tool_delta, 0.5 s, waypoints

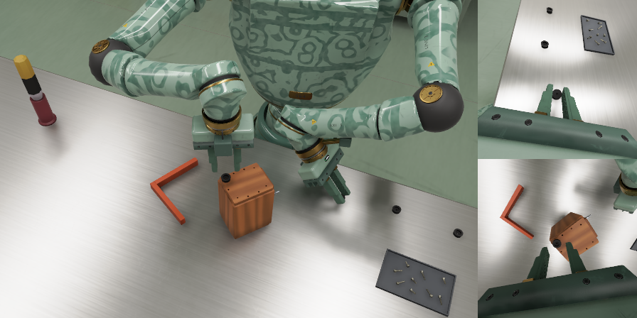R -24 741 587, 3 100 -1, 100 -3 2, 34. L 241 904 627, 56 73 -39, -55 -3 -84, 18. Base. Camera 933, 0 78 63, 100 0 0

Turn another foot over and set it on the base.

R504512458461493500500 L545520432478446477482 B500500500
